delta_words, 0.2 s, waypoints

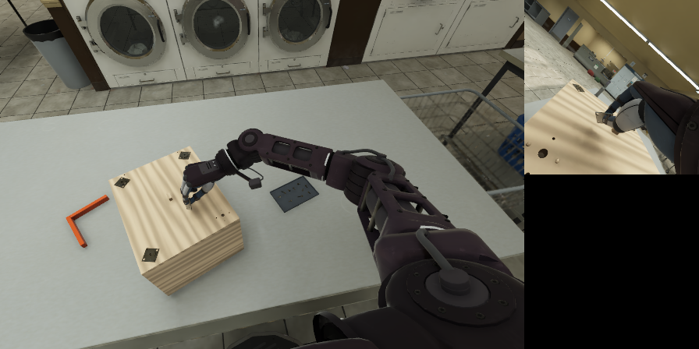R -174 500 319, -49 84 -23, -76 -54 -36, 0, tips 13 35 103, 15 45 105, 6 38 53, -9 36 47, -18 35 43. Base. Head -26 51. Camera 737, 0 78 62, 100 0 0

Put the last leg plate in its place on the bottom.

R right 2 down 4 near 5 open 1t502510496i501491496m500500500r500500500l500500500 B501500500 E501500
